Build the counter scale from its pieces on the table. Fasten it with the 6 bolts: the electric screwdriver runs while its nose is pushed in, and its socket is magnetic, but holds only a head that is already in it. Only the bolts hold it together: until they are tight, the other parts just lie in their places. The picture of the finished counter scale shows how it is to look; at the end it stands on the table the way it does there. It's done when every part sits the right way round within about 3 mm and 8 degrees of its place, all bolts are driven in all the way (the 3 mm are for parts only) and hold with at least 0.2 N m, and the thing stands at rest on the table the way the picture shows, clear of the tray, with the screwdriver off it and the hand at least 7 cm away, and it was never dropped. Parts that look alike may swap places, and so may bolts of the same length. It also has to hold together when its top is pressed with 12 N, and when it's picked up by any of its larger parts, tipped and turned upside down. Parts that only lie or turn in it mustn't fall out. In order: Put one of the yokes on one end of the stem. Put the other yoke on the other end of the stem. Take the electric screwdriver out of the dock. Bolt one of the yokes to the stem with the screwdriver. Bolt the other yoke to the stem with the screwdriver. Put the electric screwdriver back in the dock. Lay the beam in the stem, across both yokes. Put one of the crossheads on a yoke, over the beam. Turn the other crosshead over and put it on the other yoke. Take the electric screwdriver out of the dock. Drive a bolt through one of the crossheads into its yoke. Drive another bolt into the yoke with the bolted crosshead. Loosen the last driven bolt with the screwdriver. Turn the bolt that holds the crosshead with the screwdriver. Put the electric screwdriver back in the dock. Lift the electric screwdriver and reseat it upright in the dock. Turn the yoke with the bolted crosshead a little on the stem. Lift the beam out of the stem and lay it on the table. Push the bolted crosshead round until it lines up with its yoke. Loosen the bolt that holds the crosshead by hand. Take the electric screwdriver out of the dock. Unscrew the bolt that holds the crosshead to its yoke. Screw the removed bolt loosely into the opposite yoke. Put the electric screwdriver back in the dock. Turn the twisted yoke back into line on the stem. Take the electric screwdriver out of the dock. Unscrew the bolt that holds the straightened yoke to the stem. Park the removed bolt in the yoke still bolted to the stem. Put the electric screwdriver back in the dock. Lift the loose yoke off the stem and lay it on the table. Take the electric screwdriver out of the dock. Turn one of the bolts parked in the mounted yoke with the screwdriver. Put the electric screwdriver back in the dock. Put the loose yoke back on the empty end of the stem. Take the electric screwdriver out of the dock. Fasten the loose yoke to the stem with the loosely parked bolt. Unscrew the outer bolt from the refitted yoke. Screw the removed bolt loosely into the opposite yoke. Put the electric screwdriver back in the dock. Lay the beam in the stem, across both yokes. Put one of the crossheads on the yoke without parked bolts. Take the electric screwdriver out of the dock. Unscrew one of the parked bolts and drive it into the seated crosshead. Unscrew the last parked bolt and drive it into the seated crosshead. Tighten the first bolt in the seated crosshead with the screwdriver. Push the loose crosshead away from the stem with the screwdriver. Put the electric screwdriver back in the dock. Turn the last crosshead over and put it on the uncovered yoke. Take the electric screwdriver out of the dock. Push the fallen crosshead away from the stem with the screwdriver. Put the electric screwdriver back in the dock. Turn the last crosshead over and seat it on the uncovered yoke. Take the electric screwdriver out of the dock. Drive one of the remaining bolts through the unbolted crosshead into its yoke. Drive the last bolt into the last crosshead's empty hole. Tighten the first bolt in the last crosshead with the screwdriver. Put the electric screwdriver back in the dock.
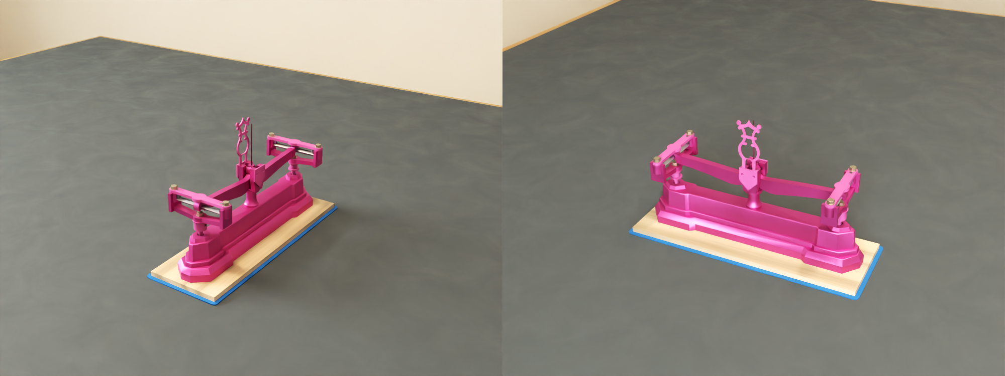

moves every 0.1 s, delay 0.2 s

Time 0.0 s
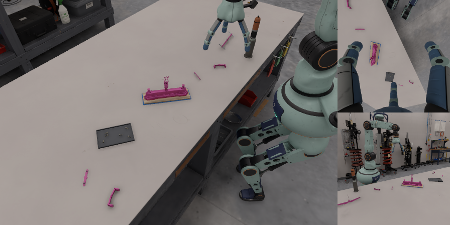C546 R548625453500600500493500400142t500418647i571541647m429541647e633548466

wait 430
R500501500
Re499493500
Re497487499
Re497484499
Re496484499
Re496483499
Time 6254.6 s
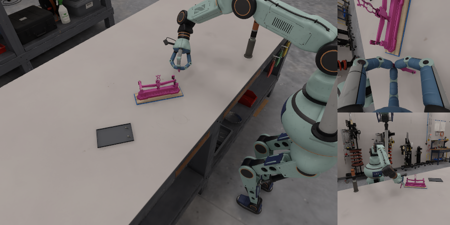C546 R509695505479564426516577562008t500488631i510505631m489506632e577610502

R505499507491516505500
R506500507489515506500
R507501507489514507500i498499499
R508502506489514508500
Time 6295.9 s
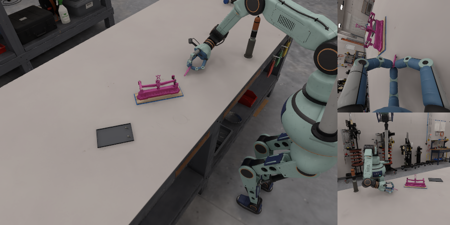C546 R524707523439543433530590530007t500488633i510506632m490505633e592614516

R502504501506500494500
R501504501507500494500
R501504501507500494500
R500503500505500495500
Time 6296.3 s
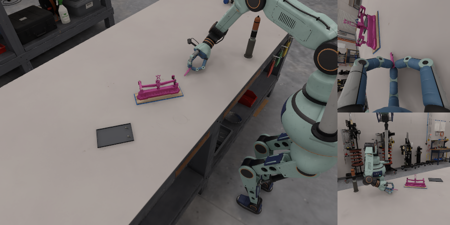C546 R525709524443554438538584538007t500488633i510506632m490505633e591609514

R500502500503500497500
R500502500502500498500
hold
R500500500
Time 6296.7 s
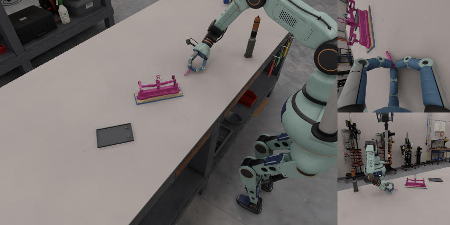C546 R525710525446561441543579543007t500488633i510506632m490505633e590607513

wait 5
Ri500500501
hold
Ri499500501
hold
hold
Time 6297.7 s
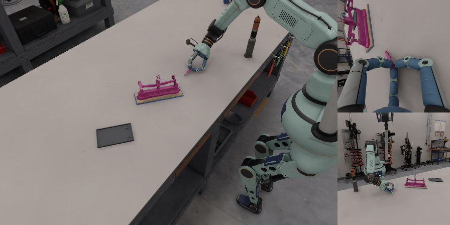C546 R525710525447562442543579544007t500488633i510506633m490505633e590607513

hold
Ri500500499
hold
hold
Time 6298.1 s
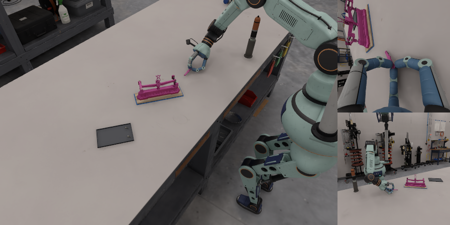C546 R525710525447562442543579544007t500488633i510506633m490505633e590607513

hold
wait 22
R500501500
R500502500
R500502500
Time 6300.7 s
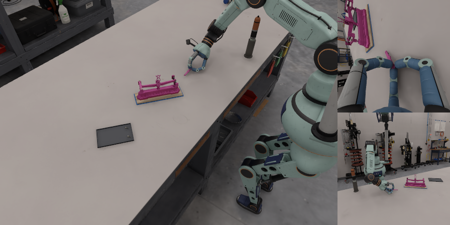C546 R525710525447562442543579544007t500488633i510505632m490505633e590607513

R500502500t500498500i502502501m498501500
Ri503503501
Rt500497500i505504501m496503500
Ri505505501
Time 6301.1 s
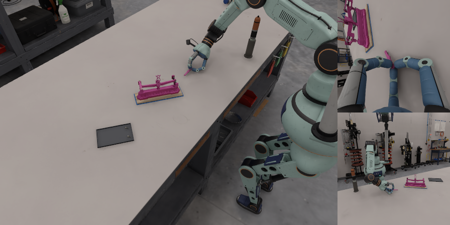C546 R525711525447562442543579544007t500487633i510504632m490505632e590607513

Ri505505502
Ri505505502m497503501
Rt500499499i506506502m496504501
Rt500499500
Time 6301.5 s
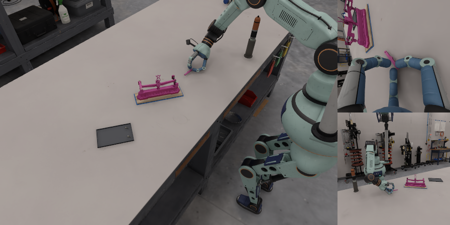C546 R525711525447562442543579544013t500485633i512506631m487507632e590607513

Rt500498500i507507503m495505502
R501503501t500498500i507507503
R502502503t500496500i508509503m494506502
R503502504t500497500i508509503m494506502
R504501505
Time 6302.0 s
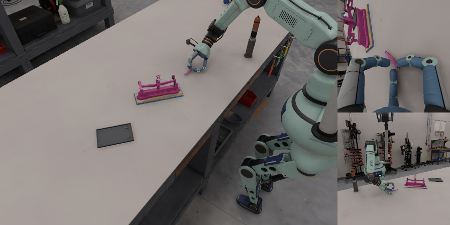C546 R525710525447562442543578545021t500482633i517508632m483509632e590607513

R505500505i504508502
R505500505m499504501
R503500503i501506501m500502500
Ri500505501m501501500
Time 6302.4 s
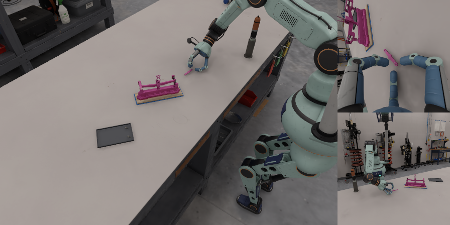C546 R527710527447562442543578545030t500480633i522511633m479512633e591607513

Ri499504501m502500500
Ri498503501m502499500
Ri497503501m503498500
Ri496502500m502497499
Ri496502500
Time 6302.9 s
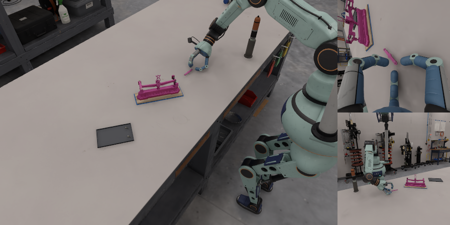C546 R527709527447562442543578545029t500480633i521512634m481513633e592607514

Ri496502500
R501500500i496501500
R501497500t500501500i497500499
R501493501501499497500i499498499
R501489501503499494500m501499500
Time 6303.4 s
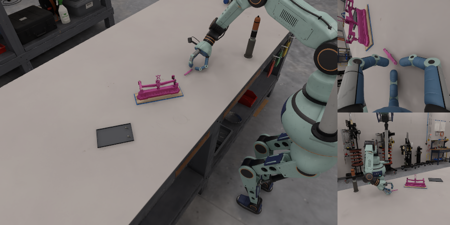C546 R527709527447562442543579545025t500480633i517512634m482510633e592606514

R500488498506498490500
R499487495509497485500
R497488491514497480500
R497489489518497477500
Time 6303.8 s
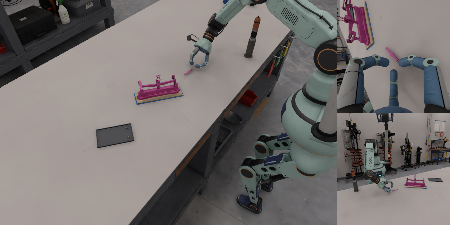C546 R528705527456571445551570551023t500481633i517510633m483509633e590598509

R496489489522498478500
R496490488524499480500
R496492488524499484500
R496494489522499488500
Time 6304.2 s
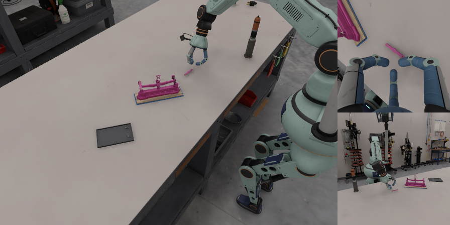C546 R528701523484593468566534567023t500481633i517510633m483509633e584584495

R497496491517499492500
R498497493511499496500
R500499496506499498500
hold
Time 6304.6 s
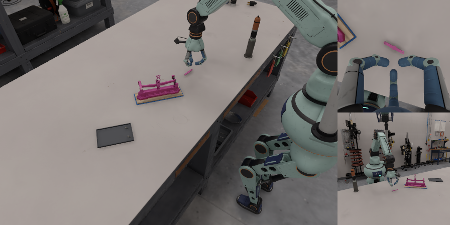C546 R527699520499600496568503574023t500481633i517510633m483509633e581578484

R500500500
hold
hold
hold
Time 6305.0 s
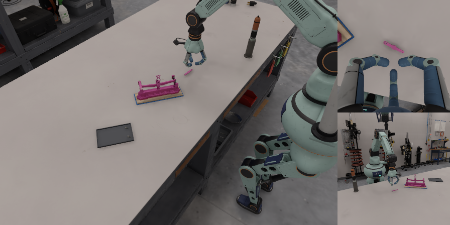C546 R527698519500600500567500574023t500481633i517510633m483509633e580577484

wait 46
R499501500
R496504499
R493509497
R489514495
R487517494500499500500
R486517494
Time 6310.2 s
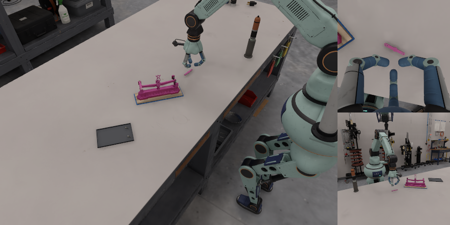C546 R525700519500600500567500574023t500481633i517510633m483509633e579579484

R487516494500499500500
R490513496
R494510498
R497508499
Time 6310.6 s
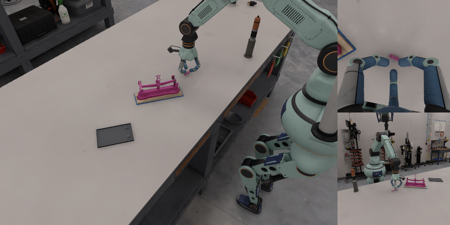C546 R519709516501600500566500575023t500481633i517510633m483509633e573588484

R499507499
R500506500
R500506500
R500504500
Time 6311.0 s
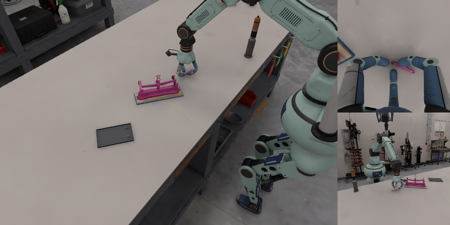C546 R518712516501600500566500575023t500481633i517510633m483509633e572589484

R500503500
hold
R500500500500499500500
R500500500
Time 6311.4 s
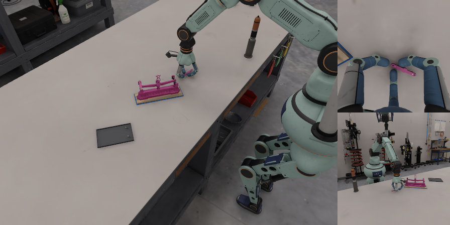C546 R518714516500600500566500575023t500481633i517510633m483509633e572591484

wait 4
Rt500502500i498498500m502499500
Rt500501499i498498499m502499499
Rt500502499i497498498m504498498
Rt500502499i497498498
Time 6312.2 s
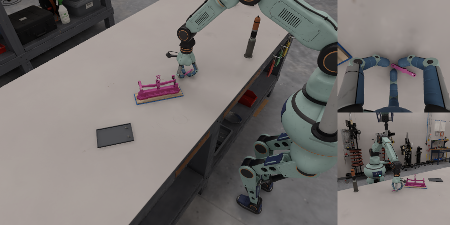C546 R518714516500600500565500576020t500482632i515509633m484509632e572591484

Ri498499499
Ri498499500
Rt500501500m501500500
Rt500501500
Rt500502500i499499500m501499500
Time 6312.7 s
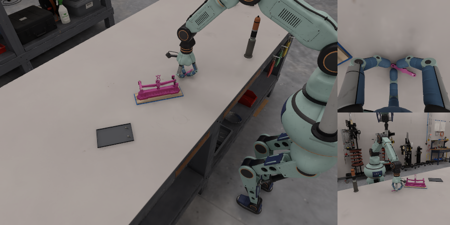C546 R518714516500600500565500576014t500484632i513507631m487507631e572591484

Rm502499500
Ri499499500
Rt500501500i498499500
Rm501499500
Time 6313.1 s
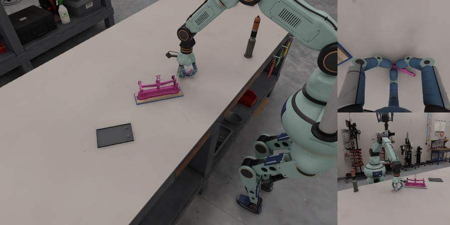C546 R518714516500600500565500576011t500486632i512506631m489506631e572591484

Rt500502500
hold
Ri498499499m502499499
hold
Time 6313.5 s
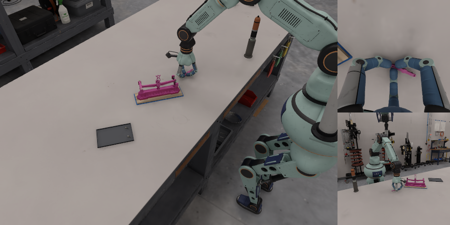C546 R518714516500600500565500576009t500486632i511506631m489506631e572591484

Rt500502499
hold
hold
hold
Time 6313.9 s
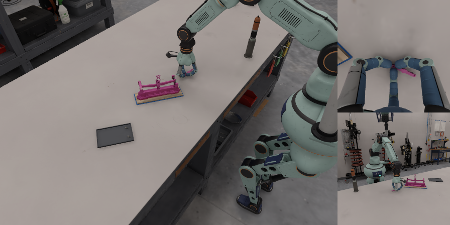C546 R518714516500600500565500576008t500487632i510505631m490506631e572591484

Rm502499499
hold
hold
hold
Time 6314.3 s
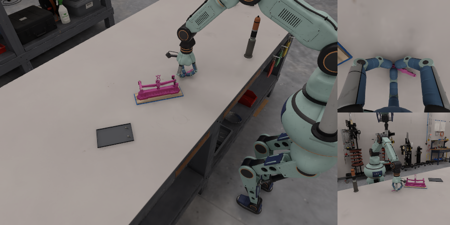C546 R518714515500600500565500576008t500488632i510505631m490506631e572591484

Rm502500500
hold
Rt500502499i497499498m504499498
R500499500i496498498m504498498
R500498500
R500497500i497499498
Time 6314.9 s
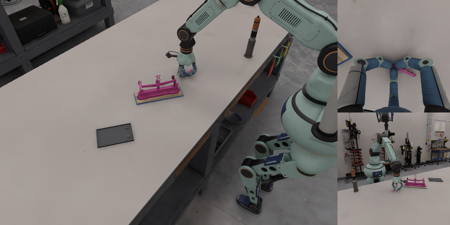C546 R518714515500600500565500576007t500488631i510505631m490506631e572591484

R499495500m503499498
R499493500i497499499
R500491500
R500489500
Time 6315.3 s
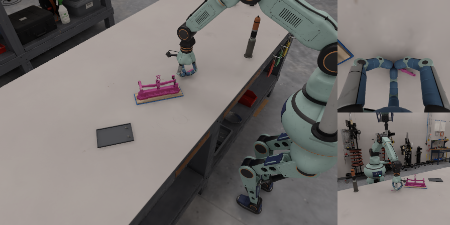C546 R518712515500600500565500576006t500488631i509505631m491505631e572589484

R500490500
R500494500
hold
Rm504500498
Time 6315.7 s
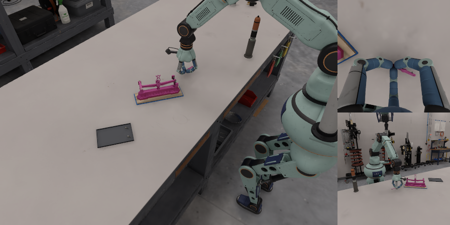C546 R518708516500600500565500576006t500489631i509505631m491505631e573587483

hold
hold
hold
Rm504499497
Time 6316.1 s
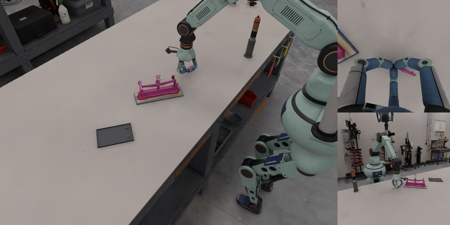C546 R518708516500600500565500576006t500489631i509505632m491505631e573587483

hold
hold
hold
Ri497499498
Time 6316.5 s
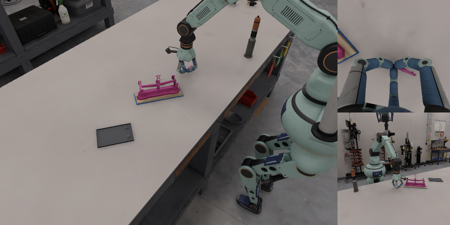C546 R518708516500600500565500576005t500489631i509505632m491505631e573587483

Rt500500501
hold
hold
hold
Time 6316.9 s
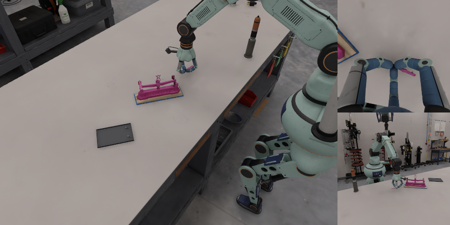C546 R518708516500600500565500576005t500489631i509505631m491505631e573587483

hold
hold
Ri498499498
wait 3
Ri498499499
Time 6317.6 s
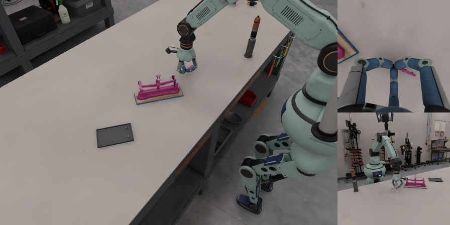C546 R518708516500600500565500576005t500489632i509505631m491505631e573587483

hold
hold
hold
hold
Rt500501499
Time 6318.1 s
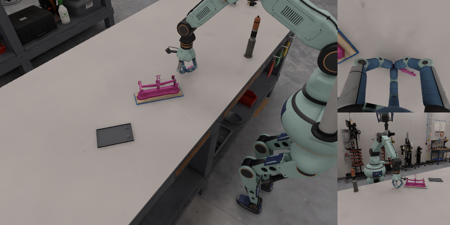C546 R518708516500600500565500576005t500489631i509505631m491505631e573587483

hold
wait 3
Rt500501500i497499499m504499498
hold
hold
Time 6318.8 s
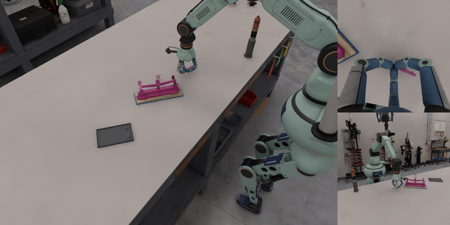C546 R518708516500600500565500576005t500489631i509505631m492505631e573587483

hold
Rt500502500i496498498
hold
hold
Rm505498497
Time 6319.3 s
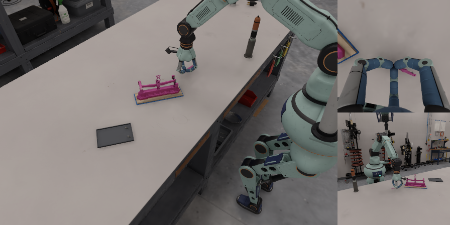C546 R518708516500600500565500576004t500490632i509505632m492505631e573587483

Rt500501500i498499499m504499498
Rt500500501i499499500m502499498
Ri499500500m502499499
Rm501499499
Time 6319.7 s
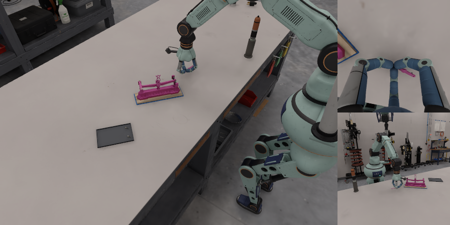C546 R518708516500600500565500576004t500490632i509505632m492505632e573587483

hold
Rt500500499i500500501m500499499
hold
Rm501499500
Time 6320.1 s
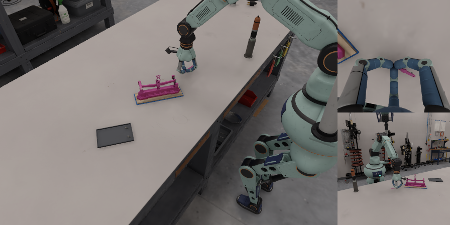C546 R518708516500600500565500576004t500490633i509505632m492505632e573587483

Ri499500499m501500500
hold
hold
hold
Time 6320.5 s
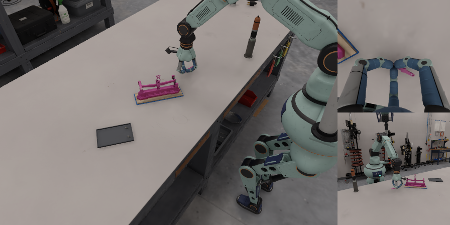C546 R518708516500600500565500576004t500490632i509505633m492505632e573587483

hold
hold
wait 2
Rt500500501
hold
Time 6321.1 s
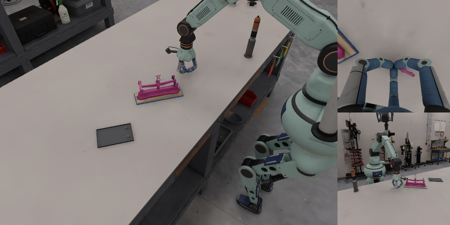C546 R518708516500600500565500576004t500490632i509505632m492505632e573587483

hold
hold
hold
hold
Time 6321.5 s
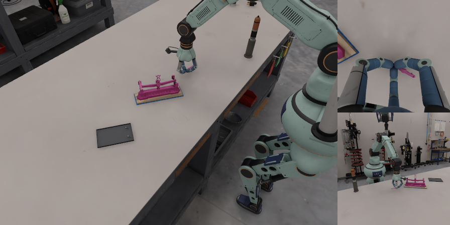C546 R518708516500600500565500576004t500490633i509505632m492505632e573587483

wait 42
R500501500
R500503500498500499500
R499505501495500498500
R499508501492500497500
R500511500491500496500
R500509501494500497500
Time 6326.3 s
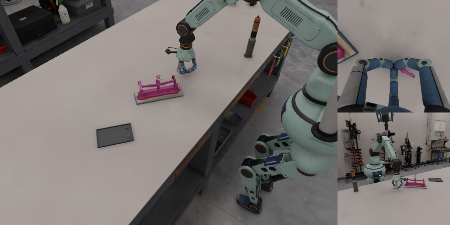C546 R517709516502600496565502576004t500490633i509505632m492505632e573589484

R500506501497500499500
R501503500
R500502500
hold
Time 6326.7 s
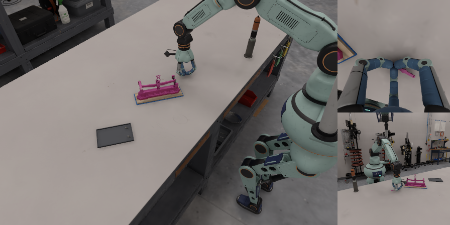C546 R517712516506599487565506575004t500490633i509505632m492505632e571596487

R500501500
hold
hold
hold
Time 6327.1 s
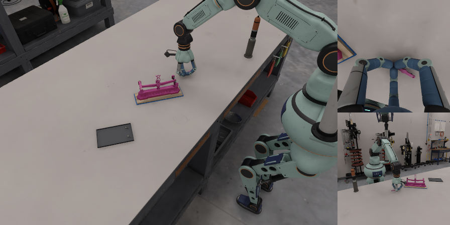C546 R518713516506599487566506575004t500490633i509505632m492505632e571596488

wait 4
Ri501500500m499500500
Rt500497500i502501500m498501500
Ri503502500m497502500
Rt500497500
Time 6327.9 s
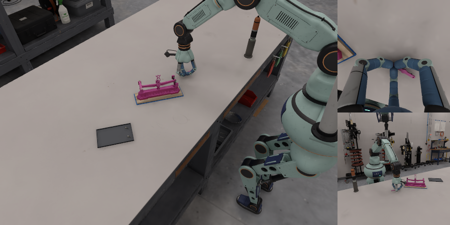C546 R518713516506599487566506575004t500490633i509505632m491505632e571596488

Rt500499500i501501500
Rt500497500i503502500m497502500
Rt500497500m497502501
hold
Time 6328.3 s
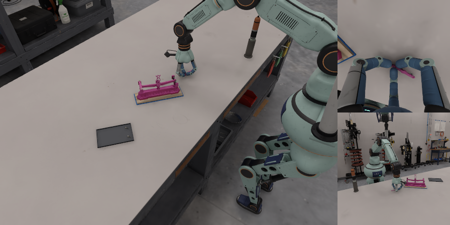C546 R518713516506599487566506575012t500486633i512507632m488507632e571596488

hold
Rt500497500i503501501m497501500
hold
Rm498501500
